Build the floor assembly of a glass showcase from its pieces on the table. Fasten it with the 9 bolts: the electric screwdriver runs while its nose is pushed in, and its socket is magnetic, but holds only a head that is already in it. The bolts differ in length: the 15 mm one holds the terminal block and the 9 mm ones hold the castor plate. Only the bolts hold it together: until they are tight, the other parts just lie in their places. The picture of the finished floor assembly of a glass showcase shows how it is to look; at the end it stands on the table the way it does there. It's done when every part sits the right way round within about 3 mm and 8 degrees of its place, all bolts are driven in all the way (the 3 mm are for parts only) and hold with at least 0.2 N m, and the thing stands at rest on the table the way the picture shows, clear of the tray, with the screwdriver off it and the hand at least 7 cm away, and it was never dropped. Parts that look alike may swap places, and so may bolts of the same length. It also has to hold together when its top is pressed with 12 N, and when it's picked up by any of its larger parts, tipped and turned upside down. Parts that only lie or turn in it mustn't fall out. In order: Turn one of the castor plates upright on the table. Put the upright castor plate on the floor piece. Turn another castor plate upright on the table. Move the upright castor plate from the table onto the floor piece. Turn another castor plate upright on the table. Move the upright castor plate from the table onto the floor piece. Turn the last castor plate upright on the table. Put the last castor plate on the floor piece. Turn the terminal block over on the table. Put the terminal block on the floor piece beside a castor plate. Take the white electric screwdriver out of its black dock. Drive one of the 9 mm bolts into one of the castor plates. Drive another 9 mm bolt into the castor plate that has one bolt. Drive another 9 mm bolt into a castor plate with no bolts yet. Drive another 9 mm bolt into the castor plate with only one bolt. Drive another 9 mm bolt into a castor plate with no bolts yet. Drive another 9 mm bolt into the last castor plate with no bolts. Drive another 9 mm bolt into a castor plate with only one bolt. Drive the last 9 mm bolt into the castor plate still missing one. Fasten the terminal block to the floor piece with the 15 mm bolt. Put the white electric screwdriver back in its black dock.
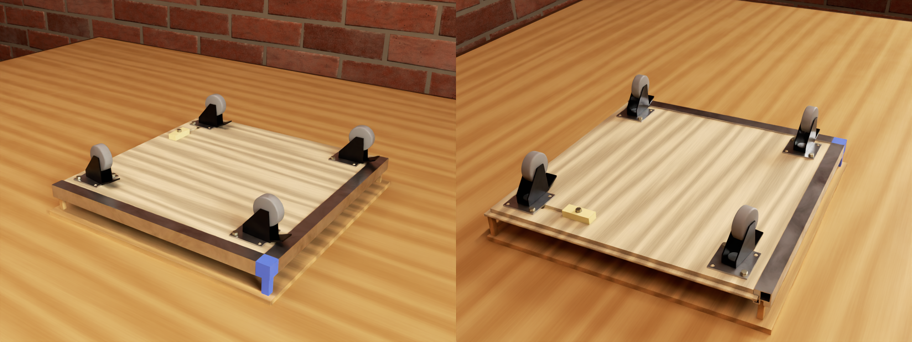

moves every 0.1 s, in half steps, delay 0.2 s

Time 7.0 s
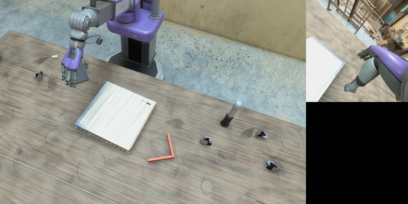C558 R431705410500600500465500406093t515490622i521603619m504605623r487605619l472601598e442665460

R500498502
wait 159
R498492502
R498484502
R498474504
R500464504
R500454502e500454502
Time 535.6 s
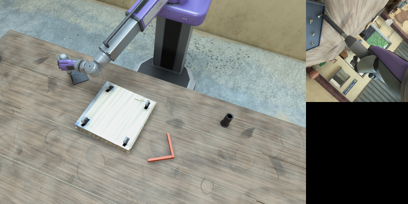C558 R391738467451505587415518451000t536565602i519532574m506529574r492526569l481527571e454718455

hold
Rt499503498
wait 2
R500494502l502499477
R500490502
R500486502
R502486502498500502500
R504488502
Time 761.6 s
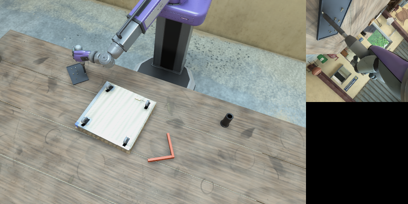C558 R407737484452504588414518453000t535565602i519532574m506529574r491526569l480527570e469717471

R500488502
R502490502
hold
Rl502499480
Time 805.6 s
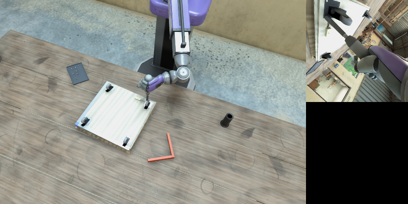C558 R494731426410506544458519411000t535566602i519532575m506529574r491526569l480527570e548710451

R498506500
hold
hold
R500506500
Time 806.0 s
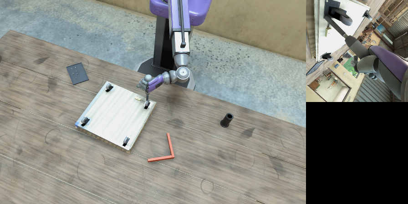C558 R494731426410506544458519411000t535566602i519532575m506529574r491526569l480527570e548710451

hold
hold
R500506500
Rr501503483l503500480
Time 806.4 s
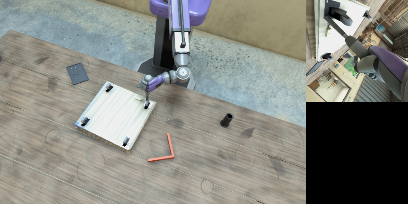C558 R494731426410506544458519411000t535566602i519532575m506529574r491526569l480527570e548710451

hold
hold
hold
hold
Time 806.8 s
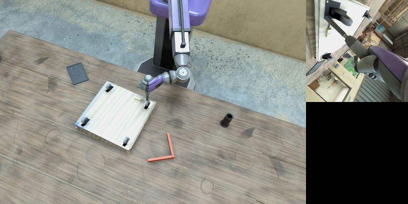C558 R494731426410506544458519411000t535566602i519532575m506529574r492526569l480527570e548710451

hold
hold
hold
R500506498
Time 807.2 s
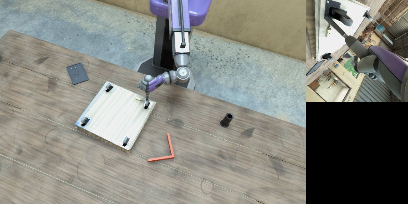C558 R494731426410506544458519411000t535566602i519532575m506529574r492526569l480527570e548710451

Rt499501499
Rr500502483
hold
hold
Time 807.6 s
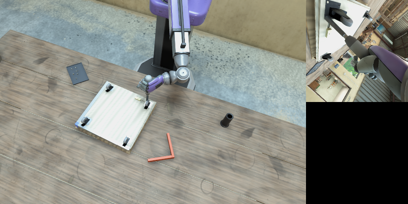C558 R494732425410506544458519411000t535565602i519532574m506529574r492526569l480527570e548711451

R500506500t499502499
hold
hold
hold
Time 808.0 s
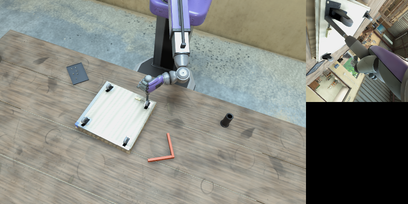C558 R494732425410506544458519411000t535565602i519532574m506529574r492526569l480527570e548711451

hold
hold
hold
hold
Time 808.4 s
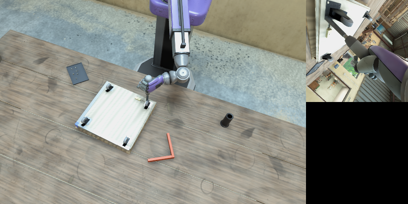C558 R494732425410506544458519411000t535565602i519532574m506529574r492526569l480527570e548711451

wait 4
R498500500l502499480
R498492500
R498490502
R498490502l503500480
